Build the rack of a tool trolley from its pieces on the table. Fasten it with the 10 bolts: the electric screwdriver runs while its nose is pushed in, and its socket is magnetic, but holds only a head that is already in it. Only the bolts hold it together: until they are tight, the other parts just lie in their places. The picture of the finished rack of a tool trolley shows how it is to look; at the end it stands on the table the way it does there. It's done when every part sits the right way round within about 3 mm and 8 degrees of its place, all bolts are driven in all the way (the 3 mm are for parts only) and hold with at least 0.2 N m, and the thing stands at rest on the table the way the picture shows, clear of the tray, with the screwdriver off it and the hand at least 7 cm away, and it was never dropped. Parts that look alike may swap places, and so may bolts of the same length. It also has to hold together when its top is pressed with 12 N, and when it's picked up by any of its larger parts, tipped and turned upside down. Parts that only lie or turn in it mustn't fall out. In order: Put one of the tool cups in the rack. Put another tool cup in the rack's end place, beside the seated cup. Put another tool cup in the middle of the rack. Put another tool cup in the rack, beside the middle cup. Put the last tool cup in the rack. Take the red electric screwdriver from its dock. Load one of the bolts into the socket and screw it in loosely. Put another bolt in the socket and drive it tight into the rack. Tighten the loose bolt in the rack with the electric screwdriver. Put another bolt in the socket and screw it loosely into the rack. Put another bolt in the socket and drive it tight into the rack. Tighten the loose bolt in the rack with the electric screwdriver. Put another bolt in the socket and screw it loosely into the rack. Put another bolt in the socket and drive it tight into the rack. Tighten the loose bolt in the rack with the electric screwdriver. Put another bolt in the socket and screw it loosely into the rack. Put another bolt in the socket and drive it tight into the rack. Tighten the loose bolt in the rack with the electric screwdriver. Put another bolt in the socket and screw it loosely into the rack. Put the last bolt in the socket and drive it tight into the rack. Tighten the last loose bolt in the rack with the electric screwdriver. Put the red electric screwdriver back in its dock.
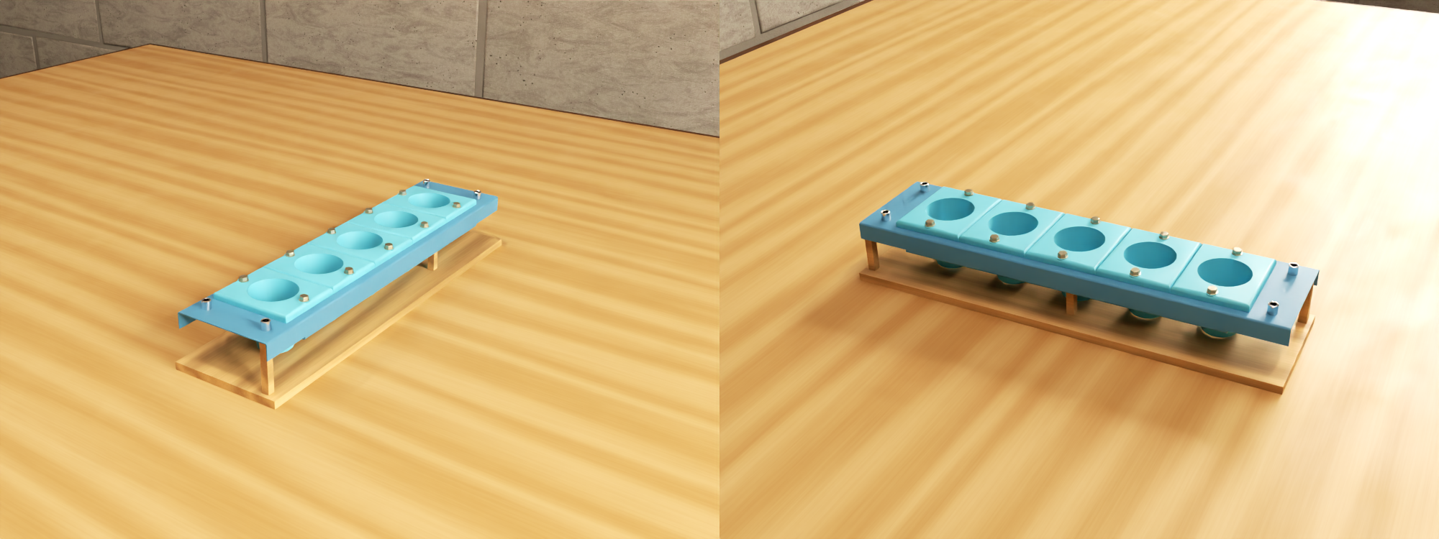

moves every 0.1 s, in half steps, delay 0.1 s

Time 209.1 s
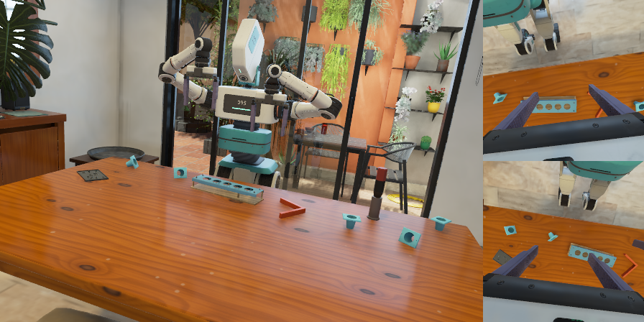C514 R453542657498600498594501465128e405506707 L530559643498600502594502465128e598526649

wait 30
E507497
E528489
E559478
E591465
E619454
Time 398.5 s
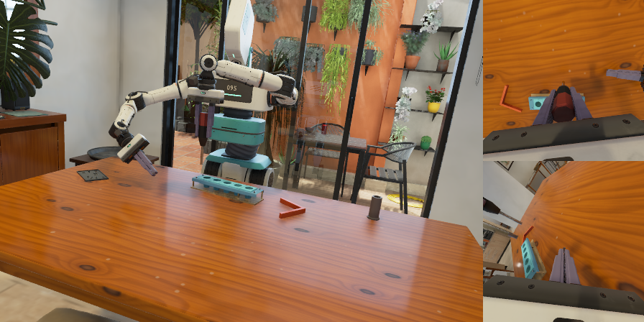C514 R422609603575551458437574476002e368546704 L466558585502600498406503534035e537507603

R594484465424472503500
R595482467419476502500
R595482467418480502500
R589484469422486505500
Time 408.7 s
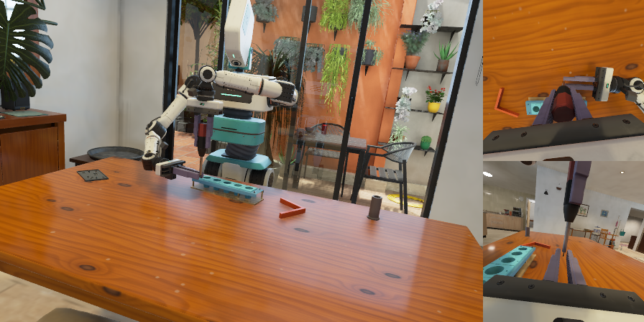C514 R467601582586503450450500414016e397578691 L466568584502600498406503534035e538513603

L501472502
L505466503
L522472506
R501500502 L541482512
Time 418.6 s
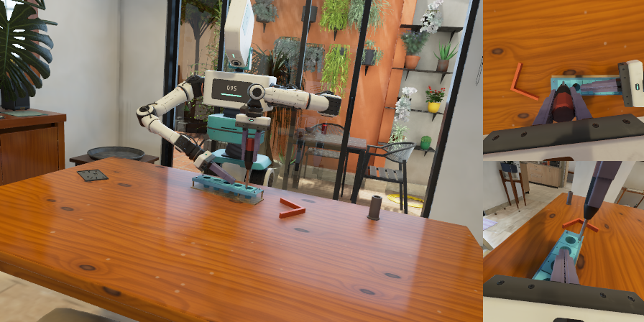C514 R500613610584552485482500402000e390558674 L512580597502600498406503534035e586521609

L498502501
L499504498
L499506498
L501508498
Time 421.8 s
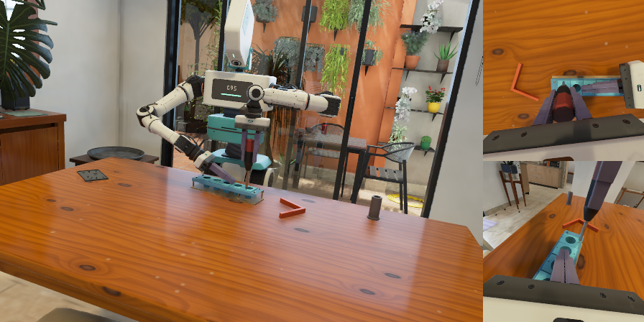C514 R500613610584551485482500402000e390558674 L512581596503600497406504534035e585521608

hold
L500504500500500500500
hold
hold
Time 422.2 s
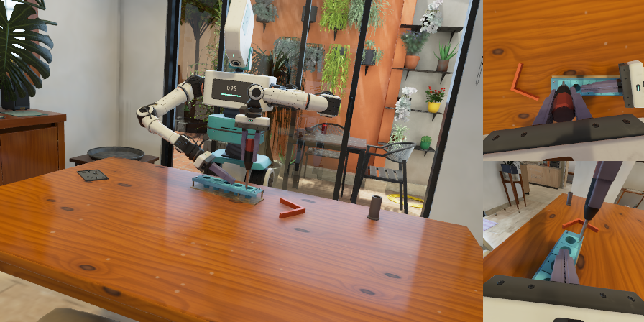C514 R500613610585551485482500402000e390559674 L512581596503600498406503534035e585521608

L501500502
L501492502
L501486502502500501500
L500476500
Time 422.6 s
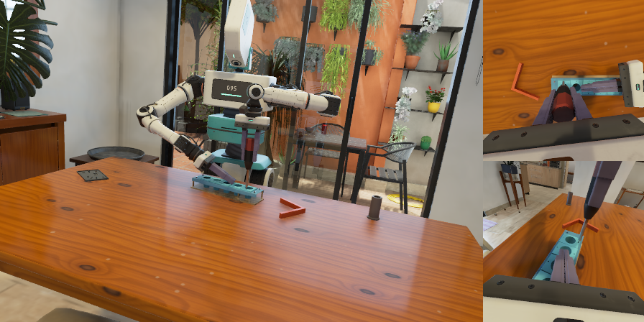C514 R500613610585551485482500402000e390559674 L512580597503600498406503534035e585521608

L500472500
L500470500
L500474500
L501482504
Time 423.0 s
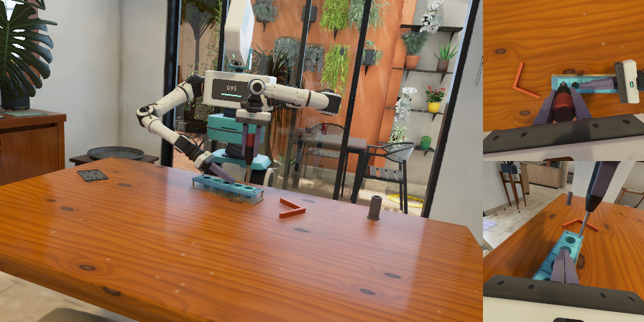C514 R500613609584551485482500402000e390558674 L512575597502600499406503534035e585519608

hold
L502496501
hold
hold
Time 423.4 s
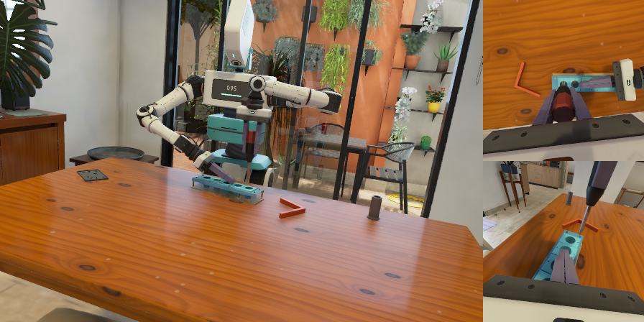C514 R500613609584551485482500402000e390558674 L513573597502600499406503534035e585518609

hold
hold
hold
hold
hold
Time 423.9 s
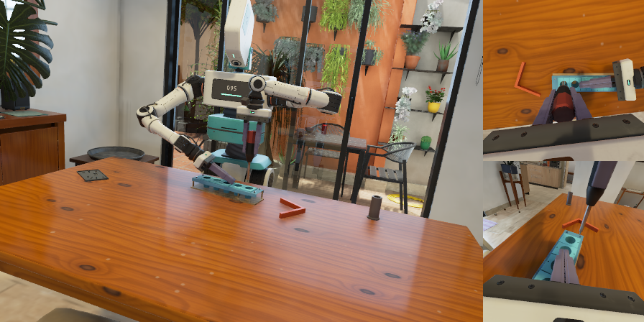C514 R500613609584551485482500402000e390558674 L513573597502600499406503534035e585518609

hold
hold
hold
hold
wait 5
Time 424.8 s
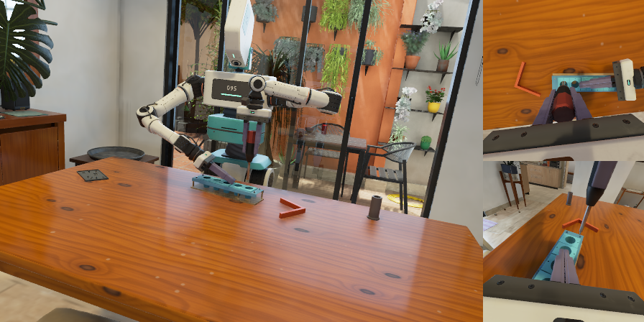C514 R500613609585551485482500402000e390558674 L513573597502600499406503534035e585518609

hold
hold
hold
hold
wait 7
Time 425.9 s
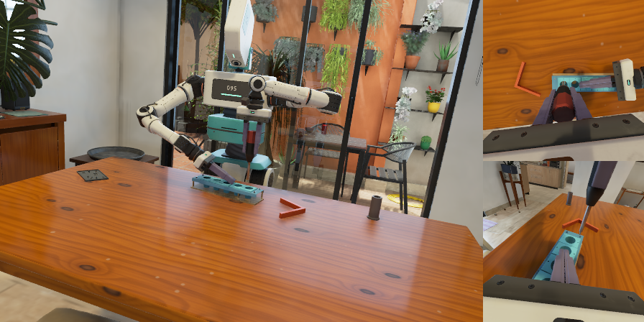C514 R500613609585551485482500402000e390558674 L513573597502600499406503534035e585518609

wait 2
L498500499
L498506499
L498510499
L498508499
L498508499
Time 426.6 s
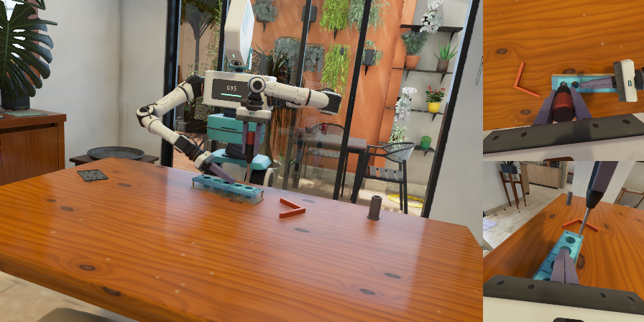C514 R500613609585551485482500402000e390558674 L512574597502600499406503534035e585519608

L499508498
L500510500
L500510500
L500508500
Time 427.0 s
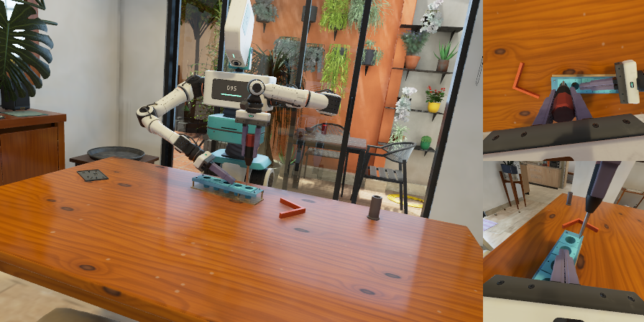C514 R500613609585551485482500402000e390558674 L512577597502600499406503534035e585520608

L500508500
L500508500
L500506500
L500504500
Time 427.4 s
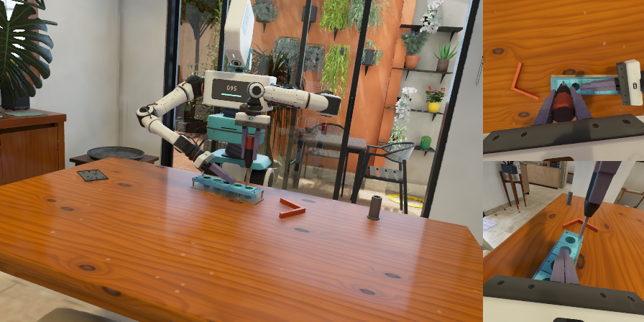C514 R500613609585551485482500402000e390558674 L512579597502600499406503534035e585521608

L499502498
L499502498
hold
hold
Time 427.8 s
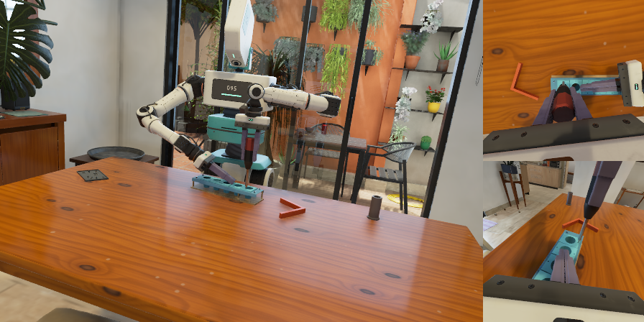C514 R500613609585551485482500402000e390558674 L512580597502600499406503534035e585521608

L501498502
L501500502
hold
L498500501
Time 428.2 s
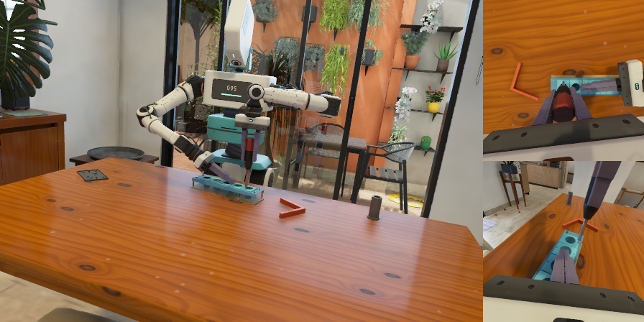C514 R500613609585551485482500402000e390558674 L512580597502600498406503534035e585522609

hold
L498500499
L499502498
L501504498
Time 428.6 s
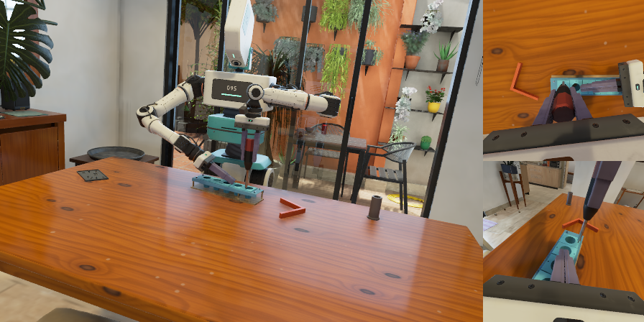C514 R500613609585551485482500402000e390558674 L512581597503600498406503534035e585522608

L501502498
hold
L502498499
L502500501498500501500
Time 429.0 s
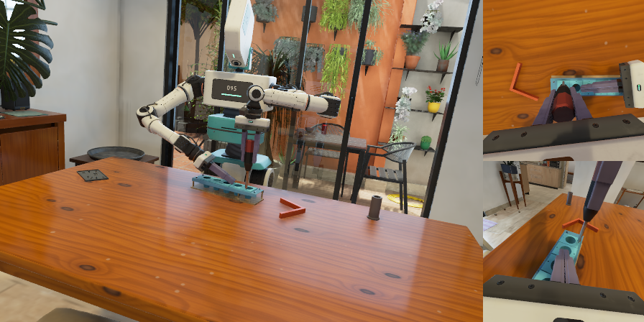C514 R500613609584551485482500402000e390558674 L512582596502600499406503534035e585522608

L503500503
L499498504
L497498503
L496500501
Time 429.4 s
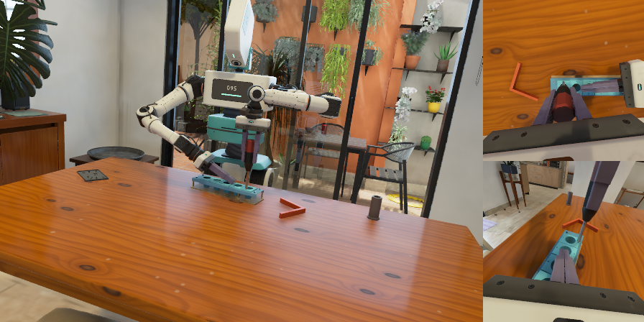C514 R500613609585551485482500402000e390558674 L512582597502600498406502534035e586522609

L496500499
L497500497
L499500496
L501500498
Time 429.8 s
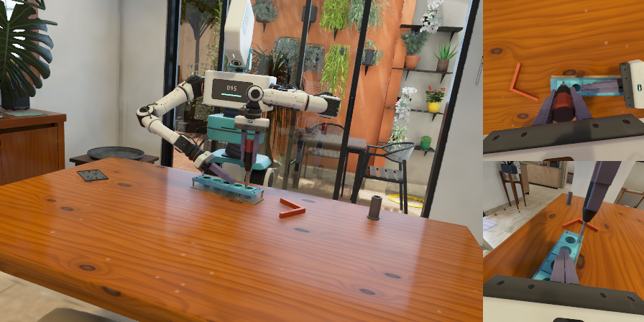C514 R500613609584551485482500402000e390558674 L512582597503600498406504534035e585522608

L504500499
hold
L501500502
hold
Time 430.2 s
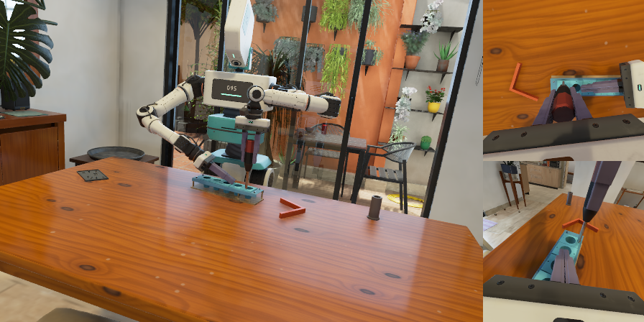C514 R500613609584551485482500402000e390559674 L512582597502600498406502534035e586522609

L499500502
L498502501
L498502499
hold
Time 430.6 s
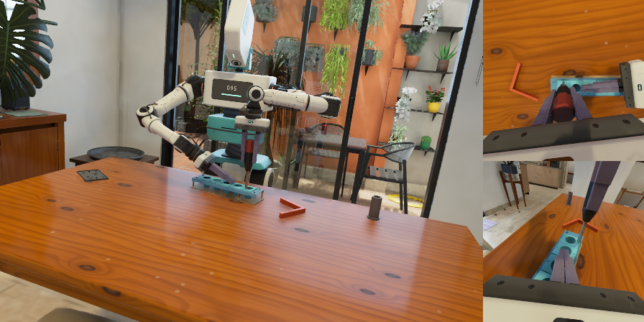C514 R500613609584551485482500402000e390558674 L512582597503600498406503534035e585522609

L499504498
L500508500
L500508500
L500508500
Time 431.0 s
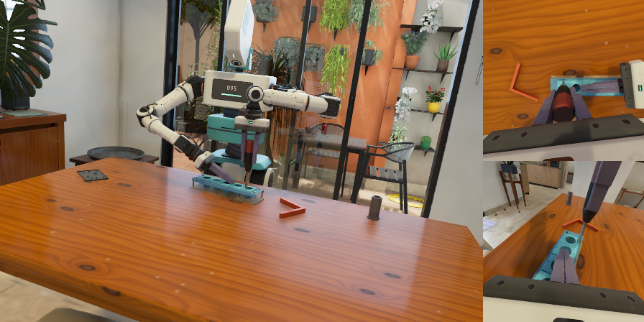C514 R500613609584551485482500402000e390558674 L512582597503600498406503534035e585522608

hold
hold
hold
hold
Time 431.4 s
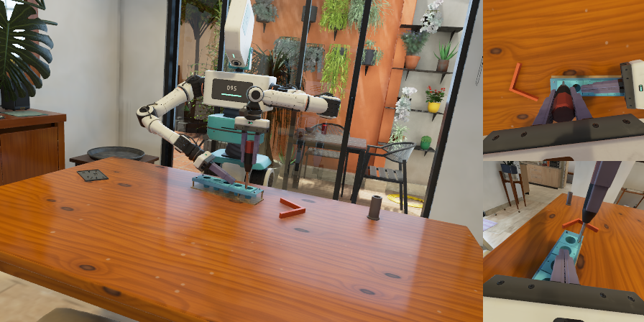C514 R500613609584551485482500402000e390559674 L512583597503600498406503534035e585523608

L500508500
hold
hold
hold
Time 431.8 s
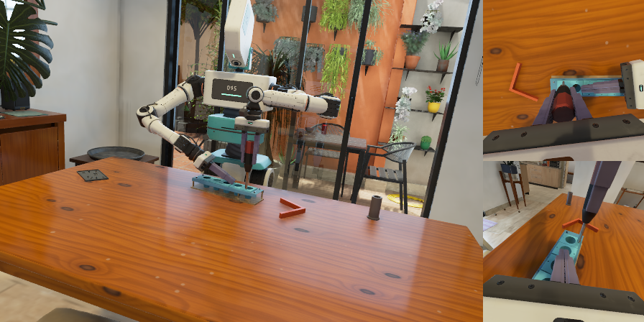C514 R500613609584551485482500402000e390559674 L512583597503600498406503534035e585523608

hold
L500504500
L500500500
L500496500
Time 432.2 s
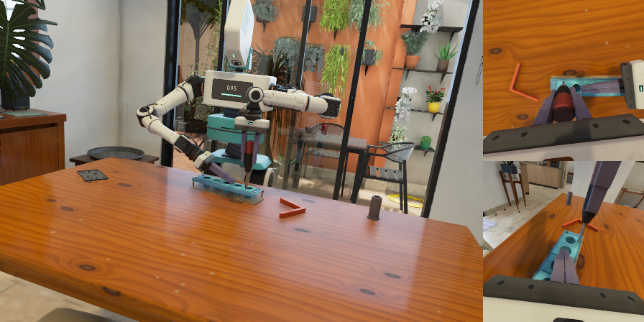C514 R500613609584551485482500402000e390559674 L512583597503600498406503534035e585523608

L500492500
L500490500
L500486500
L500484500
